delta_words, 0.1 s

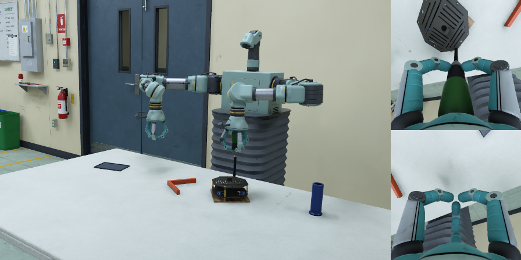R -184 389 1807, 1 100 -1, 10 1 100, 11, tips 0 -13 133, 12 7 132, -12 7 133. L 176 367 1517, 0 100 -1, -94 0 34, 23, tips 0 19 131, 16 -9 131, -18 -11 132. Base. Camera 538, 1 18 98, 100 -3 0

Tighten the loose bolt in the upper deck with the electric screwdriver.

R near 1 open 1t500500499i500500500m500500500 L down 9 tipaway 0 close 15t500484489i478513480m524515480 B500500500
